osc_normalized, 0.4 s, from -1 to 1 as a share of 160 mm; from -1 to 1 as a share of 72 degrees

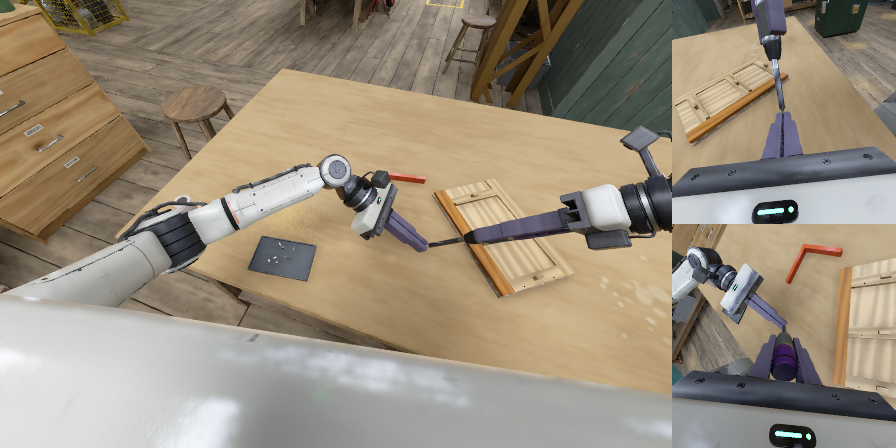R 399 -234 170, 16 59 -79, 31 -79 -53, 29. L 425 -143 63, -22 -81 -55, -97 26 0, 2. Base. Camera 140 10 547, 54 8 -84, 14 -99 0

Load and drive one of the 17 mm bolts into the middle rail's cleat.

[-0.005, -0.002, 0.006, 0.000, 0.000, 0.000, 1.00, -0.010, -0.032, 0.008, 0.000, 0.000, 0.000, 1.00, 0.000, 0.000, 0.000]
